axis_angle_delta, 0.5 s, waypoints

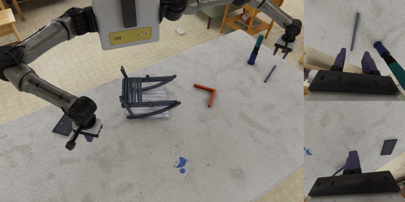R 541 -261 260, -3 -6 -100, -45 -89 7, 0. L 202 847 161, 0 -1 -100, -79 -61 1, 44. Base. Camera 1079 -132 1064, -62 14 -77, 25 97 -2

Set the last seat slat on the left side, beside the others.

right position: 0.0 0.0 0.0; gripper: 0.0
left position: -0.2 0.1 -7.5; rotation: 0.48 -0.62 -0.62 0.3
base: 0.0 0.0 0.0
